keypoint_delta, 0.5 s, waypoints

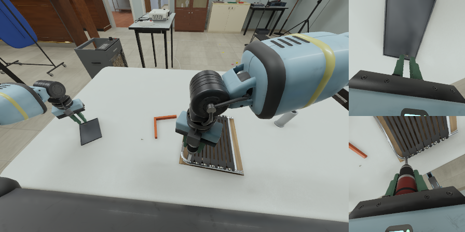R 61 353 172, -2 100 -4, 91 0 -42, 37. L -502 497 387, 0 100 0, -86 0 -52, 16. Base. Head 5 50. Camera 533, 0 76 65, 100 0 0

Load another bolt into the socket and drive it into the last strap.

R500471499511500496490500506 L500500500 B500500500
